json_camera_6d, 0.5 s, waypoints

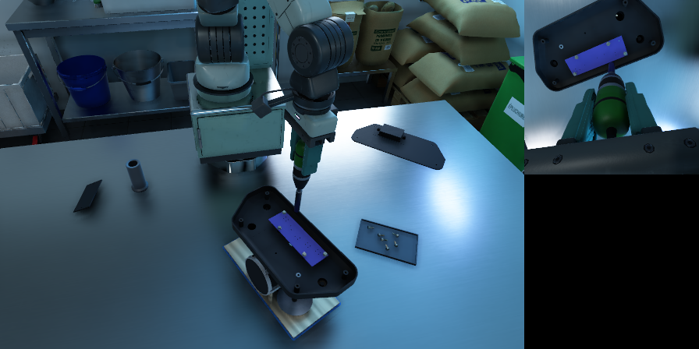R 79 -26 679, -3 72 69, -41 -64 65, 35. Camera 1517, 2 -72 -69
{"arm": {"position": [0.079, -0.026, 0.679], "rotation": [-0.911, 0.265, -0.317, -0.412, -0.637, 0.651], "gripper": 0.035}}

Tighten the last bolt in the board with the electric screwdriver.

{"arm": {"position": [0.058, -0.037, 0.710], "rotation": [-0.917, 0.253, -0.309, -0.398, -0.645, 0.652], "gripper": 0.026}}
